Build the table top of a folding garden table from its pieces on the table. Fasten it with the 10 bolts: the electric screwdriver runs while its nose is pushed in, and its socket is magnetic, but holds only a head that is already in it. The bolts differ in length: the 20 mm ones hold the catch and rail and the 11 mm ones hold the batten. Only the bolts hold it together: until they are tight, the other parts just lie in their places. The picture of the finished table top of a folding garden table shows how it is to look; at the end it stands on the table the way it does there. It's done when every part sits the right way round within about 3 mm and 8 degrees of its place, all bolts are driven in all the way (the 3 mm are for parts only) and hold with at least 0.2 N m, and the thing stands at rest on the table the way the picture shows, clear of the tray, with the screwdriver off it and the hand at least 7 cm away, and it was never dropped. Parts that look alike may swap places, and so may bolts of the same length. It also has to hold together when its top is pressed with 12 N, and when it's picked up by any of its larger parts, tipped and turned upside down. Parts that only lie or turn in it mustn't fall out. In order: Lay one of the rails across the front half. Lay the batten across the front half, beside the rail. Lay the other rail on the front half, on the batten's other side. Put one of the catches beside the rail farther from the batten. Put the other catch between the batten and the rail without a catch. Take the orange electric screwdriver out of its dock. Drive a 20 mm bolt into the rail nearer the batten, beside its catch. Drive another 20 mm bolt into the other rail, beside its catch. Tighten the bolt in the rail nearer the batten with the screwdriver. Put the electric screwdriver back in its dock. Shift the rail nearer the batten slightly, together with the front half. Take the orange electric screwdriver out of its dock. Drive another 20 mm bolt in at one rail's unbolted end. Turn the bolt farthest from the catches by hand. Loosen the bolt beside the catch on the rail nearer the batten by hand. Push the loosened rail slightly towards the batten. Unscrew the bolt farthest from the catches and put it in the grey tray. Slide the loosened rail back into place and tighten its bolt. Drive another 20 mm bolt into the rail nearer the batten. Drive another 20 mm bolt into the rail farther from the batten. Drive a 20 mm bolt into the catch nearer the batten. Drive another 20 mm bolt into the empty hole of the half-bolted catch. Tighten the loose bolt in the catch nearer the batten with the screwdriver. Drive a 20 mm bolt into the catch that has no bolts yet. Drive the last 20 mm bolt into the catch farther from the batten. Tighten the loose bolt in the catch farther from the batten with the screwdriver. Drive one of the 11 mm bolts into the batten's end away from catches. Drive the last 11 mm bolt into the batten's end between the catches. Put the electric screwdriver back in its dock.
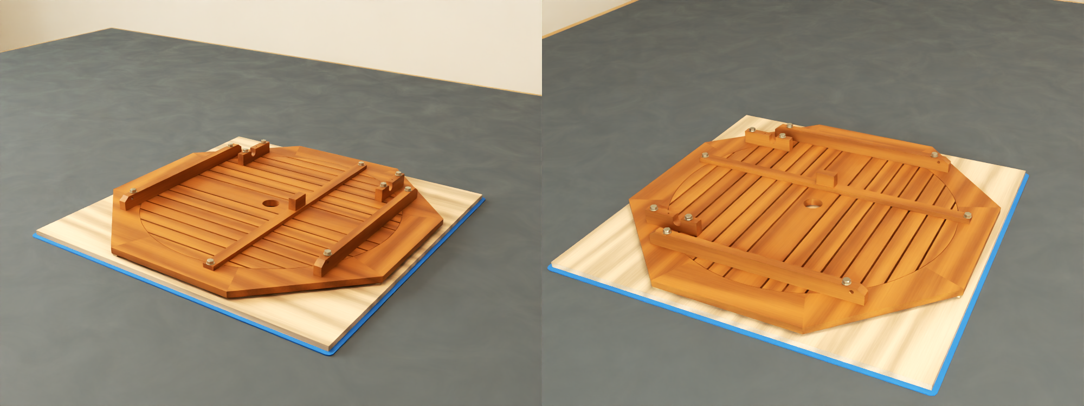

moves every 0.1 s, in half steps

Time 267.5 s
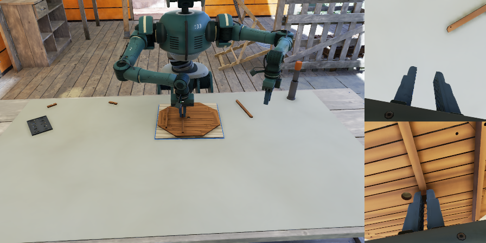C535 R498697550500598519400500500007e428639564 L597669535501600501546499589028e629618604

hold
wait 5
R500500500500500500514
R500500500500500500508
hold
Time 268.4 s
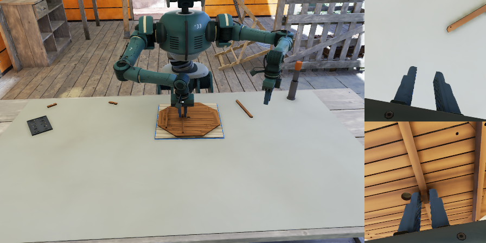C535 R498697550500598519400500500015e428639564 L597669535501600501546499589028e629618604

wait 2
R500496500
R500488500500500500527
R498474494
R499458484
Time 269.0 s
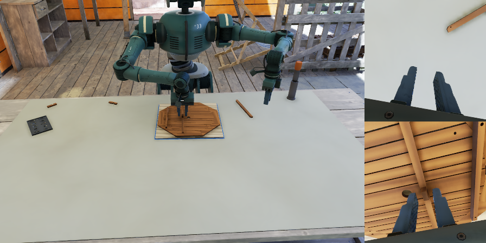C535 R498694549500598519400500500029e428638564 L597669535501600501546499589028e629618604

R501446472
R502438462
R502446462
R501462470
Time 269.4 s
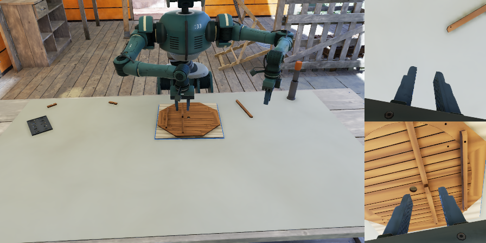C535 R498682542500598519400500500042e430631562 L597669535501600501546499589028e629618604

R501478482
hold
hold
hold
hold
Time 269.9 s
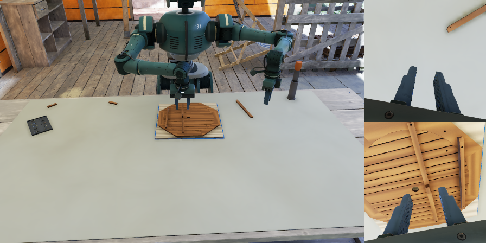C535 R498679540500598519400500500042e431630561 L597669535501600501546499589028e629618604

hold
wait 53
L500500502500498500496
L500502504502490500500
L500504508502478502500
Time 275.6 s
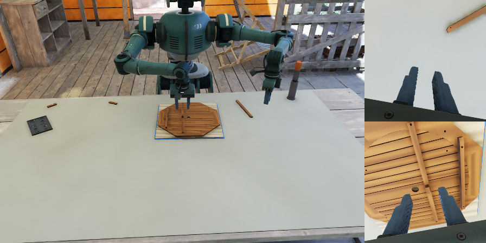C535 R498679540500598519400500500042e431630561 L597669536501600501543498590024e629618604

L497506516504464504500
L497508522506452506500
L497510524508444506500
L495512524510440504500
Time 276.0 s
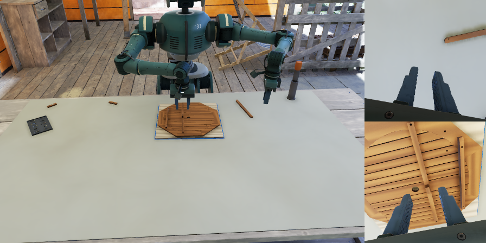C535 R498679540500598519400500500042e431630561 L597671539496600505511496599024e630618607

L495514524510440504500
L495512524512440505500
L497512524512442505500
L495510524512442503500
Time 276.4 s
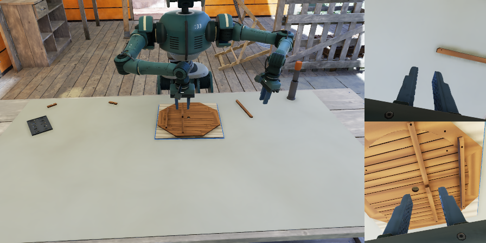C535 R498679540500598519400500500042e431630561 L596674544489599510467487593024e632620610

L495510524512444503500
L495512524514444503500
L495510524516444503500
L495508522516444503500
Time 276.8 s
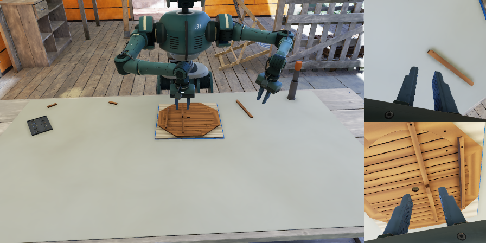C535 R498680540500598519400500500042e431630561 L595676549482597514431477569024e633620613

L497510522516444501500e507494516
L497512524516444501500
L495508522518442501500
L495508524520444501500
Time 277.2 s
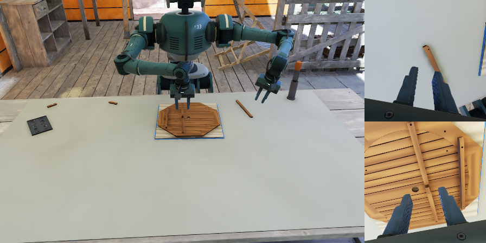C535 R498679540500598519400500500042e431630561 L595678554475595517410470531024e634620617

L495510524520444501500
L495510522520444499500
L495510522522444499500
L495508524524444501500
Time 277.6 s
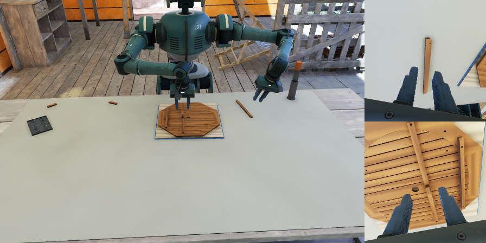C535 R498679540500598519400500500042e431630561 L594681560467592520406469486024e636620621

L495508524524444499500
L495508522524446499500
L495510522524446499500
L495510522526446499500
